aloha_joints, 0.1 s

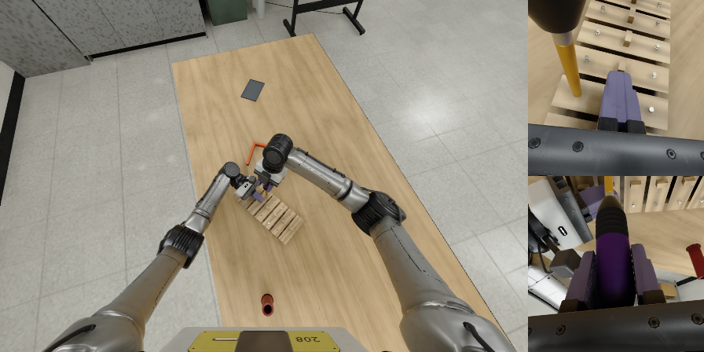R joints 44 16 -61 92 66 -98 98, 439 -7 970, -28 20 -94, -56 -83 -1, 32. L joints 26 3 -28 51 76 -96 67, 423 19 822, -53 -73 -43, -81 59 -1, 0. Torso joints 490. Base. Head 0 69. Camera 217 0 1613, 37 0 -93, 0 -100 0
[0.446, 0.055, -0.489, 0.882, 1.322, -1.683, 1.171, 0.00, 0.767, 0.278, -1.068, 1.608, 1.150, -1.714, 1.702, 0.34, 0.490, 0.000, 0.000, 0.000, 0.000, 1.196]

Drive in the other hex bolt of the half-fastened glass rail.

[0.442, 0.057, -0.492, 0.881, 1.316, -1.678, 1.169, 0.00, 0.760, 0.287, -1.059, 1.660, 1.177, -1.749, 1.745, 0.00, 0.490, 0.000, 0.000, 0.000, 0.001, 1.196]
